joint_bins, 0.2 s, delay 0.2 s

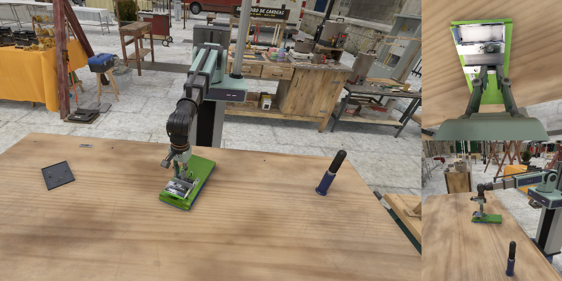R joints 8 82 77 77 0 -82 14, 652 -86 86, 0 -1 -100, -37 -93 0, 17. Torso joints 670. Base. Camera 1270 -1 686, -82 3 -57, -1 100 8

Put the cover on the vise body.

128 128 128 128 128 128 128 72 128 128 128 128
